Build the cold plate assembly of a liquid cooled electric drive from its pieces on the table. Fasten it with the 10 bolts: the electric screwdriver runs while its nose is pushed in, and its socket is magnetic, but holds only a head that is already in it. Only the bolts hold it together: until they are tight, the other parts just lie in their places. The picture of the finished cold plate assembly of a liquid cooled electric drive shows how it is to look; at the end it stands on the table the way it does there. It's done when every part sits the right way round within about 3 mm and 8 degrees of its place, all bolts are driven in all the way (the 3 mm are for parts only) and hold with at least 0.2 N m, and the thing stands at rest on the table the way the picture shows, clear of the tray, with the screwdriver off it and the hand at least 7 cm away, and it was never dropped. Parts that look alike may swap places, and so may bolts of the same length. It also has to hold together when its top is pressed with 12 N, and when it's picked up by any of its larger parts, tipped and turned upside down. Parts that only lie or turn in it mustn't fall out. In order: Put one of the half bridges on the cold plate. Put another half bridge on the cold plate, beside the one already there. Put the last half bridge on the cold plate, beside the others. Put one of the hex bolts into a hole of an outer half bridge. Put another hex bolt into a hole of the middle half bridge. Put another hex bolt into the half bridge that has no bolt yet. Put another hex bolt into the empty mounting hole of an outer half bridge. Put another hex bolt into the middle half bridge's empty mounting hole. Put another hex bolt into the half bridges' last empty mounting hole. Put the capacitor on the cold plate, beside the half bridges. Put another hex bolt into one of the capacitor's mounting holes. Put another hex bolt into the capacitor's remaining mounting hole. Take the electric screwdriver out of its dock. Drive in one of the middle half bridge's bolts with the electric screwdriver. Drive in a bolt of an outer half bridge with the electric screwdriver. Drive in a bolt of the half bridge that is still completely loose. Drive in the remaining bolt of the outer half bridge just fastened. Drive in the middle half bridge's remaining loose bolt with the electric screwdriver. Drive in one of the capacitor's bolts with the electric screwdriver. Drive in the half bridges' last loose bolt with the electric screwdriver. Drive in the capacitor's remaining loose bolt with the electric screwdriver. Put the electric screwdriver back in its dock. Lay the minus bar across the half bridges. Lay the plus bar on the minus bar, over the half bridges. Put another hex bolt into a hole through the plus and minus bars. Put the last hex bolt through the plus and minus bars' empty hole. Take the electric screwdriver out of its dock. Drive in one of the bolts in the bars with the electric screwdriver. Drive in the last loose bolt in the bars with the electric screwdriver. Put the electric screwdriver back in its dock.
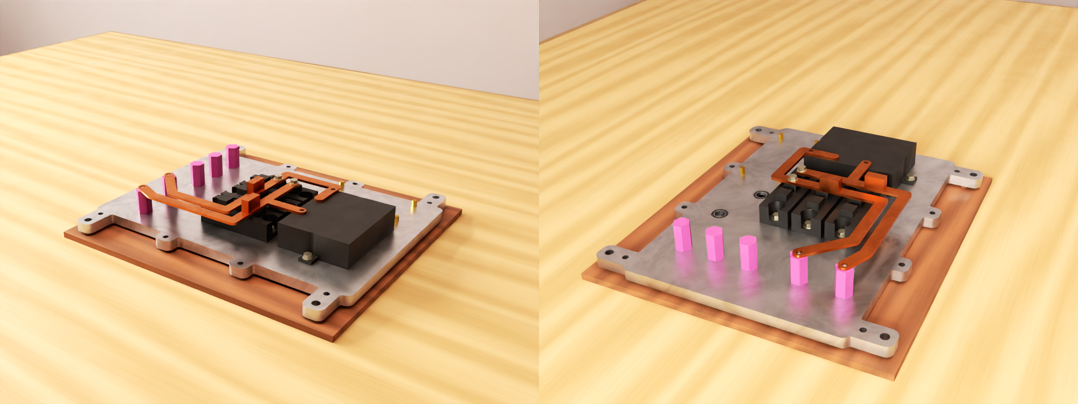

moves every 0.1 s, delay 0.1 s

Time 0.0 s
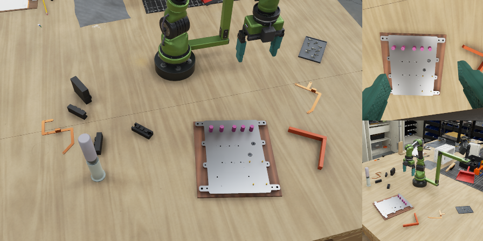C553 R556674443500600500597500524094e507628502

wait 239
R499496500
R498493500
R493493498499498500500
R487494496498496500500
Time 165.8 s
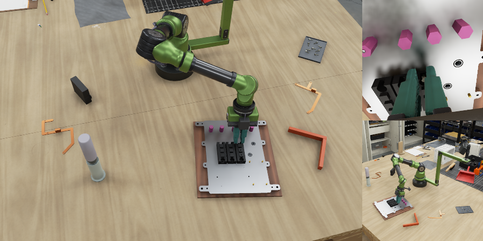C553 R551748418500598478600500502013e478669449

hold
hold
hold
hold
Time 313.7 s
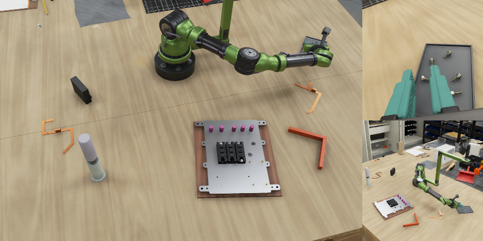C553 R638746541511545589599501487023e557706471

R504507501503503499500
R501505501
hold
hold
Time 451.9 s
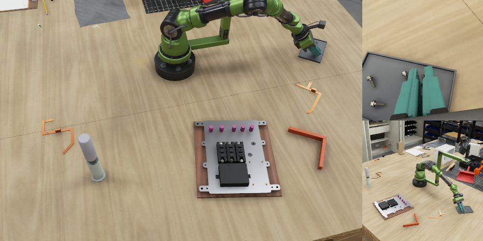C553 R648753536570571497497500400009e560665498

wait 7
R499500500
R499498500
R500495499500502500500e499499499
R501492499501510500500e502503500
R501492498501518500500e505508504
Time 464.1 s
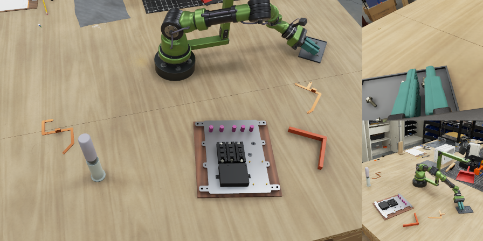C553 R647751535583541463459500409013e567679505

R501504501
R500503501
hold
R500501500
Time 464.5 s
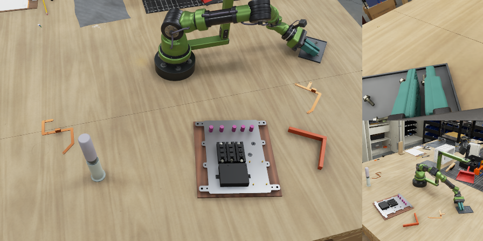C553 R647753535584541463459500409013e568679506

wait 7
R500500500500500500488
hold
hold
hold
hold
hold
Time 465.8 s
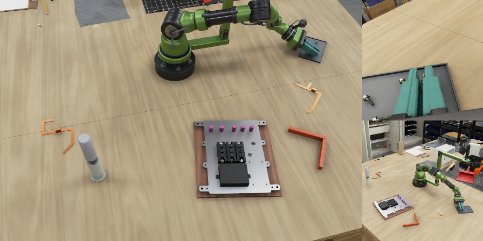C553 R647753535584541463459500409007e568680506

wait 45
R500499500
R499496500
R498491498
R495487494501500502500
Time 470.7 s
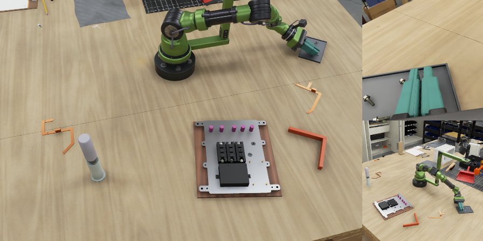C553 R646752535584541463459500409007e567678505

R490483488502500504500
R484480481503500507500
R480479474504500510500
R474481467505500513500
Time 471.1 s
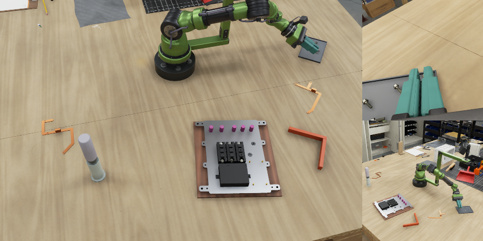C553 R642745530581546464460501409007e563671499

R469485462507500516500e464473457
R466488459508501518500
R465490458509503520500e459481462
R464490458510506521500
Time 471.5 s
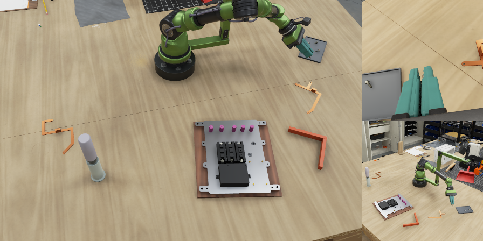C553 R628738513566569470459500409007e543657478

R464491458511510522500e463490473
R464491458512514522500
R463493458513517521500
R463494458514520519500e474501481
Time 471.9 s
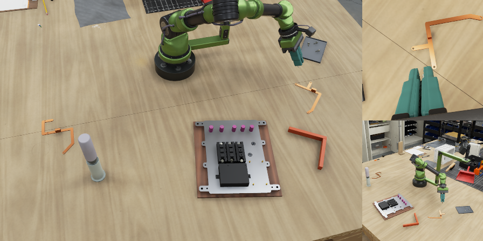C553 R614734497540588475447500415007e532654470

R463495458515524517500
R463496458514526514500
R463496457513528510500
R465496456511530507500e469502486
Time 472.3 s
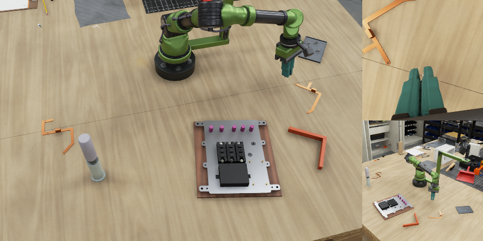C553 R596732477509599489419501442007e517654462

R467496455509531505500
R468497455506532503500
R468498456504533502500e470500494
R468499458503533501500
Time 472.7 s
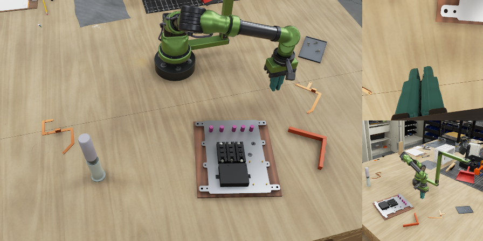C553 R581730458501600499401500485007e504654458

R467500459503533500500
R468500459503534500500
R468501458503534499500
R468503457503533499500e475506496
